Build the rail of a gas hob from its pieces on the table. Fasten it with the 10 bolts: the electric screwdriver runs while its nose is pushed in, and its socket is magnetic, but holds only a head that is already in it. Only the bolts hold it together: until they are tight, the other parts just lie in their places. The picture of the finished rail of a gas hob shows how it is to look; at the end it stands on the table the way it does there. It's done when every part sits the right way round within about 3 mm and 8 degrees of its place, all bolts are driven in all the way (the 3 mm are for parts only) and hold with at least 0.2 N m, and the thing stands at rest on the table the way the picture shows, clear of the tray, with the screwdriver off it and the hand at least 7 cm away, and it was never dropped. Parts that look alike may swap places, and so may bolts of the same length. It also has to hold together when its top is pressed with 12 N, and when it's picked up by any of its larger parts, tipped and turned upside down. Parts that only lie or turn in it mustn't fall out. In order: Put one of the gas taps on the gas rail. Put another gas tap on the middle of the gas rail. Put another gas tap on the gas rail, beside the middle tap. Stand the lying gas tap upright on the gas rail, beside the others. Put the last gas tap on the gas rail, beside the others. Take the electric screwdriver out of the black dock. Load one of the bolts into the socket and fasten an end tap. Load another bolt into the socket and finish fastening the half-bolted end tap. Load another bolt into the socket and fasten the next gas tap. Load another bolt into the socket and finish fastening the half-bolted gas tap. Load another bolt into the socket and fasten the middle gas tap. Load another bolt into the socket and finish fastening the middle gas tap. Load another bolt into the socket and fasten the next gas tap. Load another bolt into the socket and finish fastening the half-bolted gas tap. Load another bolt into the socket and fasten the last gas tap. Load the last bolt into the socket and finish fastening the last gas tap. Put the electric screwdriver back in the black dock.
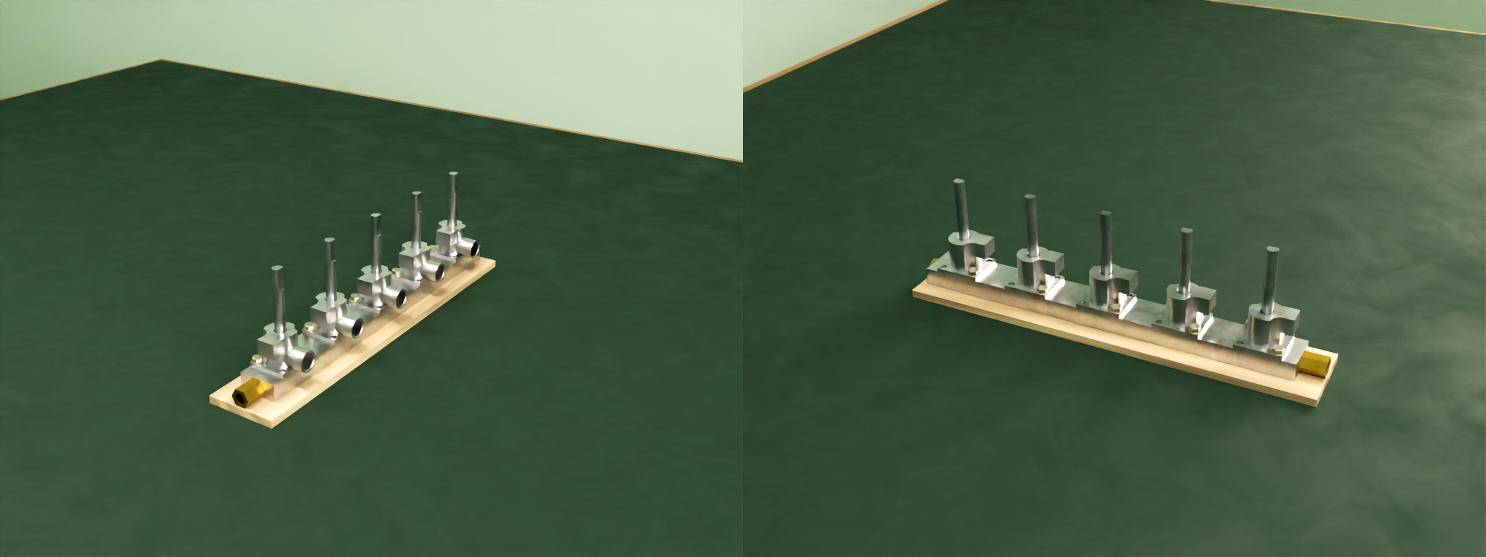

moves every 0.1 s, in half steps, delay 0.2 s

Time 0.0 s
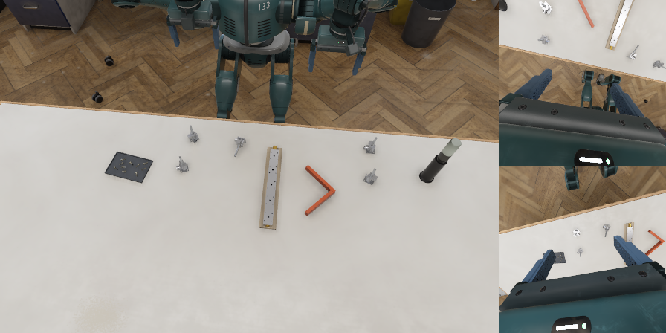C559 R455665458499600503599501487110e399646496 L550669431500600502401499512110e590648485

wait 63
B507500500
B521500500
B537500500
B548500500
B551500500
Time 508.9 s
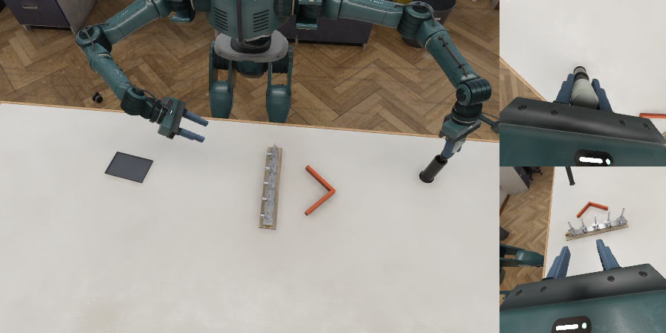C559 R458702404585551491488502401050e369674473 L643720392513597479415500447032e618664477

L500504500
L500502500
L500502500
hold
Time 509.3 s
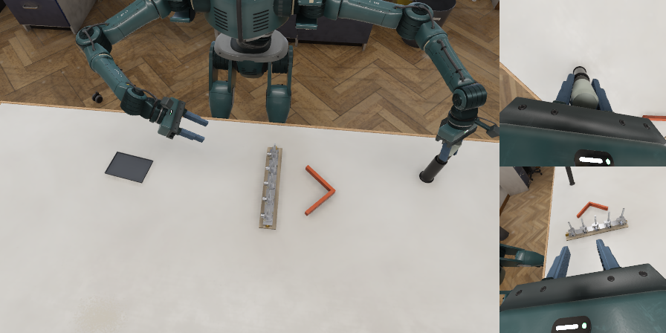C559 R457702404585551491488502401050e369674473 L643722392512597479415499447032e618664477

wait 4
L502502500500500500524
hold
hold
hold
L498500500
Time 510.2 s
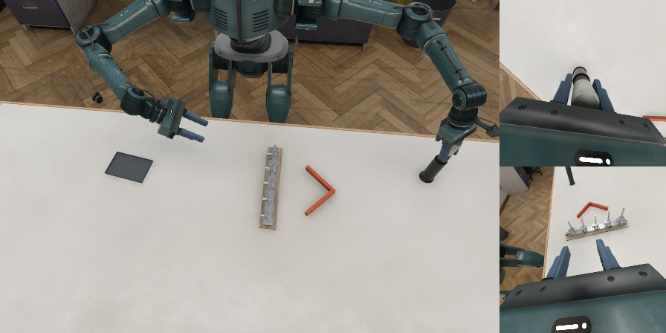C559 R457702405585551491488502401050e369674473 L643723392513597479415500447042e618664477

hold
L500492500
L502474500
L500452500
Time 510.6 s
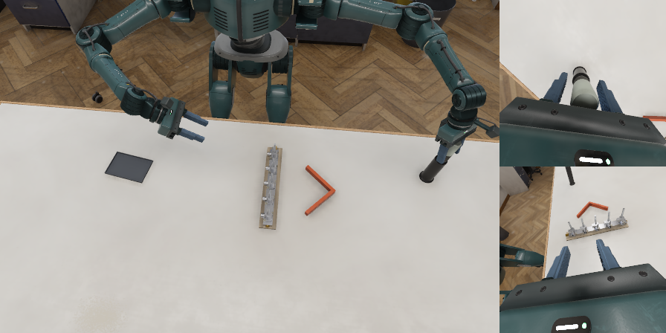C559 R457702404585551491488502401050e369674473 L643723392513597479415500447056e618664477

L498432502
L498420502
L502418502
L502424500
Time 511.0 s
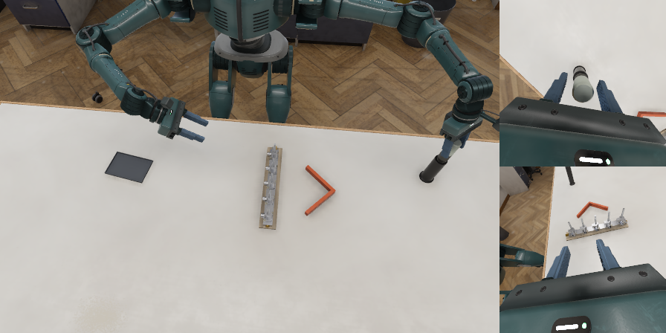C559 R457702404585551491488502401050e369674473 L643713392513597479415499447056e618663477

L500444498
L500466498
L500486500
hold
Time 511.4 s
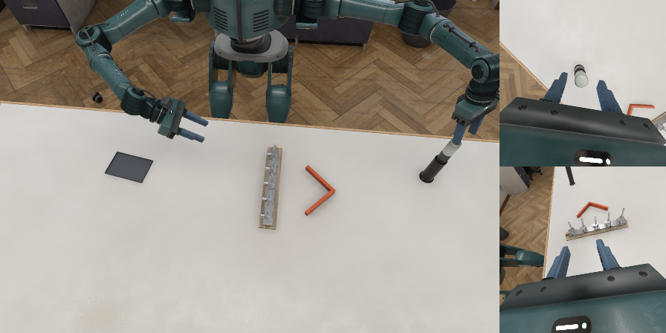C559 R457702405585551491488502401050e369674473 L643697392512597479415499447056e617660475

hold
hold
hold
hold
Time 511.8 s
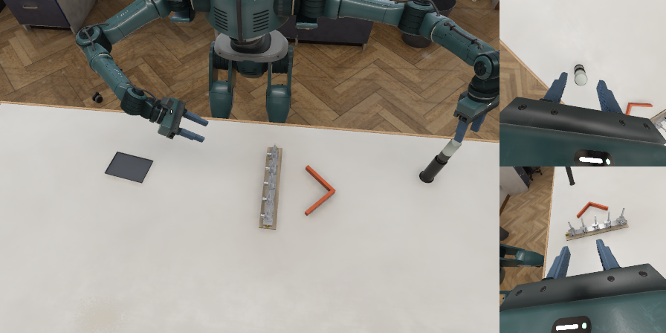C559 R457702404585551491488502401050e369674473 L643695392512597479415499447056e617660475

hold
hold
hold
hold
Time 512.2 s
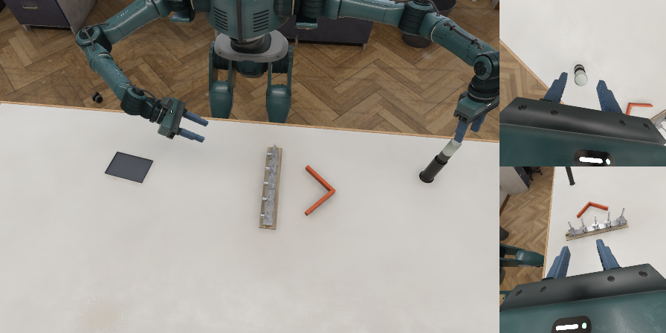C559 R457702404585551491488502401050e369674473 L643695392513597479415500447056e617660475

hold
hold
hold
hold
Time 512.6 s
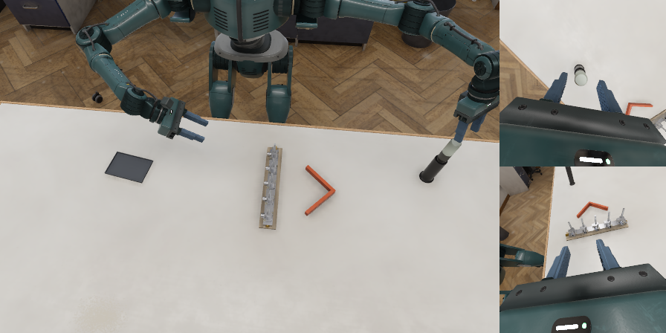C559 R457702404585551491488502401050e369674473 L643695392513597479415500447056e617660475

done
